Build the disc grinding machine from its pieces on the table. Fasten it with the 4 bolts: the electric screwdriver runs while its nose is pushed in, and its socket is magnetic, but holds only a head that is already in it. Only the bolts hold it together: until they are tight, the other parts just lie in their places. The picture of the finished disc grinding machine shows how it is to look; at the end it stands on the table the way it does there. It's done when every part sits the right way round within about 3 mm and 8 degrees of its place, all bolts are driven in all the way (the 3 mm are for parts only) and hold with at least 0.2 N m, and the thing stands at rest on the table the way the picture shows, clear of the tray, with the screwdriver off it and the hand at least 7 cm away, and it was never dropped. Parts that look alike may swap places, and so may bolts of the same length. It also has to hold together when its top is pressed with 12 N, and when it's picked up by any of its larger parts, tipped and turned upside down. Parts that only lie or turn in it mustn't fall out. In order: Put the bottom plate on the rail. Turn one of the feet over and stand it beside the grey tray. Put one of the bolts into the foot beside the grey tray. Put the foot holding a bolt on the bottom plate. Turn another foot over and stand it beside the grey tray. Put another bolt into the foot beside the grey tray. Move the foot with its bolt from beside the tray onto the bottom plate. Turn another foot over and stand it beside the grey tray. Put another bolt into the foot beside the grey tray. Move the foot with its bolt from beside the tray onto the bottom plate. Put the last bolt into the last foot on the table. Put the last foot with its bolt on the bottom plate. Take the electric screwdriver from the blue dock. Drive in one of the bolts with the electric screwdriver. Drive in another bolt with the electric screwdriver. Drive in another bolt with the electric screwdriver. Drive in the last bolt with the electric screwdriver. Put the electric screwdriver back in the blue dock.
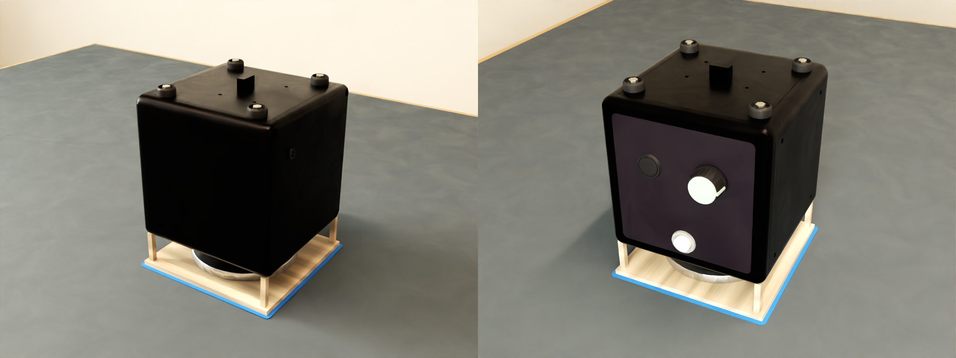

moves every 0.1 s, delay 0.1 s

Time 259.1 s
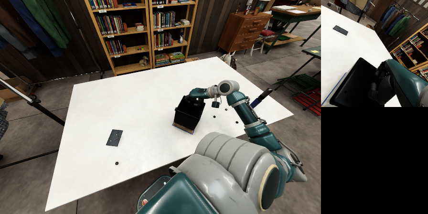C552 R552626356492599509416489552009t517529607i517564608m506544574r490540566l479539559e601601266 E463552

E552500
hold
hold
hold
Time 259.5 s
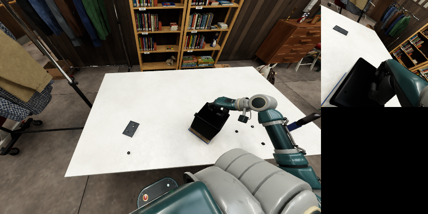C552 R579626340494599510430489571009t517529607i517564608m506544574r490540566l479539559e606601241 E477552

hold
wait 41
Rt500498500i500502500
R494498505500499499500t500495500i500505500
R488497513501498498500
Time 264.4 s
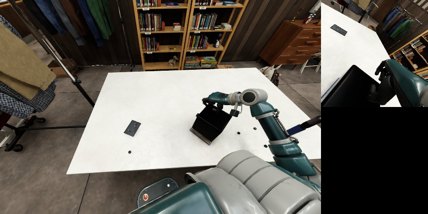C552 R571624350499599514426490567017t517524607i517569608m506544574r490540566l479539559e608599250 E478552

R454493527507493495500
R450493521507493495500e503484537
R448494514507493495500
R446494508508493495500
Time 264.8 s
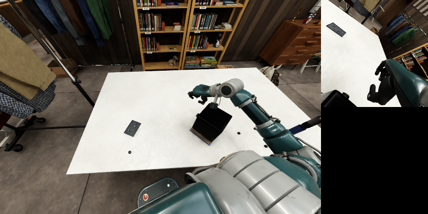C552 R552621361505597522420491559017t517524607i517569608m506544574r490540566l479539559e610593267 E478552

R445495502508493496500
R445496496507493497500e486506527
R445497491507493497500
R445498487507493497500
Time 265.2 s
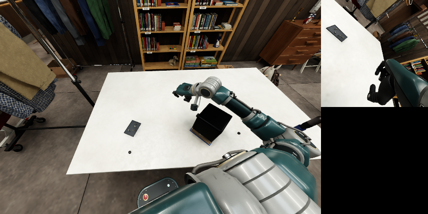C552 R530620363509594533414491550017t517524607i517569608m506544574r490540566l479539559e607590281 E478552

R447500484507493497500
R448503481507493497500
R450506478507494497500
R452509476507494498500e467531505
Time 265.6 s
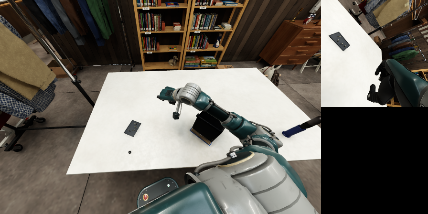C552 R508621357510590543409491540017t517524607i517569608m506544574r490540566l479539559e596601289 E478552

R453513474507493498500
R455516472507493497500
R458519471507493497500
R460522469507493498500
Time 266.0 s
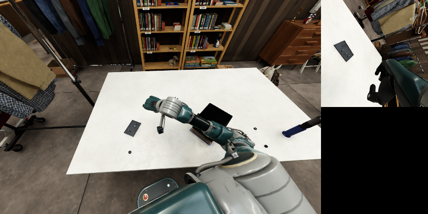C552 R489626346509584553405492530017t517524607i517569608m506544574r490540566l479539559e582613291 E478552

R464526467507493498500
R467528467507493498500
R471530466507493499500
R473532466507494499500
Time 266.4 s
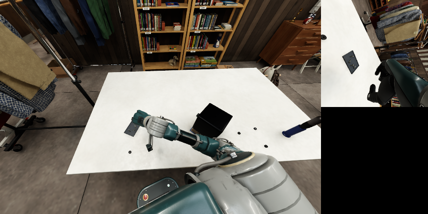C552 R474637334506578562402492520017t517524607i517569608m506544574r490540566l479539559e572623284 E478552

R476535465507494499500
R477536465507494499500
R478535464507494499500
R478534465507494499500
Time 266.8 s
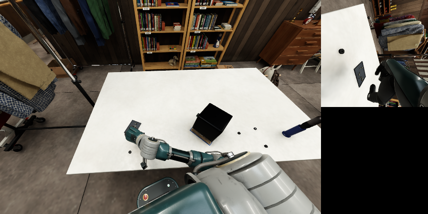C552 R464651320502572570401492511017t517524607i517569608m506544574r490540566l479539559e567630272 E478552

R479533467507494499500
R480532470507494500500
R483527474505495500500
R487522479504496500500
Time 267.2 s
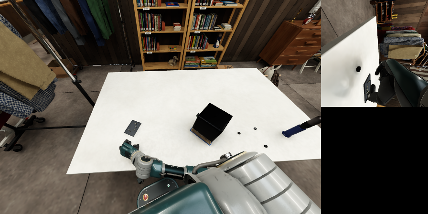C552 R455665307496564576400493501017t517524607i517569608m506544574r490540566l479539559e562633260 E478552

R491517487503497500500
R495513493502498500500
R498507497501498500500
hold
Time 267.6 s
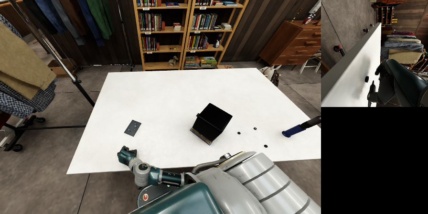C552 R452671303494561579400493497017t517524607i517569608m506544574r490540566l479539559e560635255 E478552

R500500499500500500500
R499500499
hold
hold
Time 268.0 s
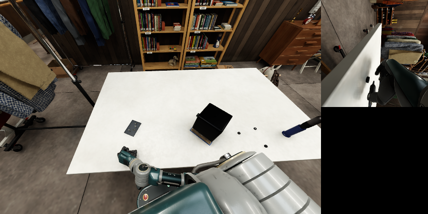C552 R452672302493561579400493497017t517524607i517569608m506544574r490540566l479539559e560635255 E478552

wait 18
R500504499
R501509498
R501510498
R501508499
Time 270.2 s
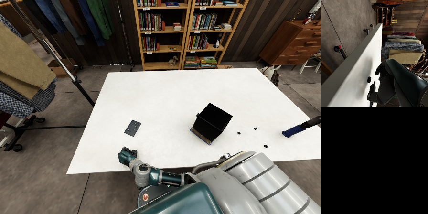C552 R452673302493561579400493497017t517524607i517569608m506544574r490540566l479539559e560635254 E478552

R500506499
R499505499
R499503500
R500502500
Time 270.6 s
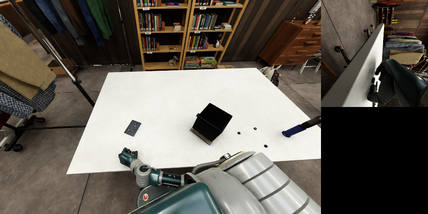C552 R452676302493561579400493497017t517524606i517569608m506544574r490540566l479539559e560635253 E478552

Rt501502500i500497499
Rt501505500i500494499
hold
Ri501495500
